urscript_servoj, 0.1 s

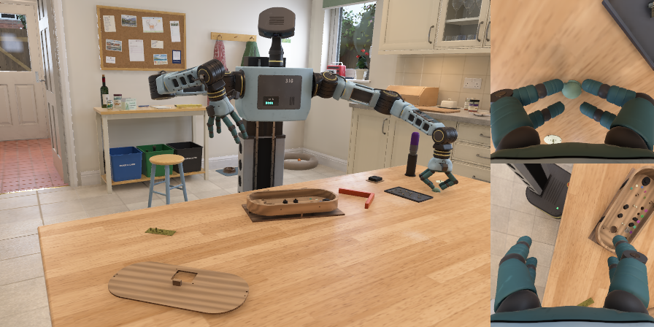R joints 80 74 -69 107 111 -100 6, 404 -290 1000, -17 29 -94, 87 50 0, 112, tips 19 -66 131, 19 66 131, -19 66 131, -19 -66 131. L joints 56 67 -73 59 86 -71 49, 463 554 767, 0 0 -100, -52 -85 0, 21, tips 19 19 109, 19 -18 109, -19 -18 109, -19 19 109. Torso joints 667. Base. Camera 1655 -577 1228, -93 26 -25, 27 96 2
servoj([1.3921, 1.2842, -1.2011, 1.8624, 1.9306, -1.7462, 0.1128]) # right
rq_move(0) # right
set_thumb([0.019, -0.066, 0.131]) # right
set_index([0.019, 0.066, 0.131]) # right
set_middle([-0.019, 0.066, 0.131]) # right
set_ring([-0.019, -0.066, 0.131]) # right
servoj([0.9753, 1.1742, -1.2698, 1.0338, 1.5043, -1.2379, 0.8608]) # left
rq_move(207) # left
set_thumb([0.019, 0.019, 0.109]) # left
set_index([0.019, -0.018, 0.109]) # left
set_middle([-0.019, -0.018, 0.109]) # left
set_ring([-0.019, 0.019, 0.109]) # left
set_torso([0.667])
set_base([0.000, 0.000, 0.0000])

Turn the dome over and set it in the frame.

servoj([0.9604, 1.1637, -1.2690, 1.0139, 1.5108, -1.2200, 0.8408]) # left
set_thumb([0.019, 0.019, 0.108]) # left
set_middle([-0.019, -0.019, 0.109]) # left
set_base([0.000, 0.000, -0.0001])
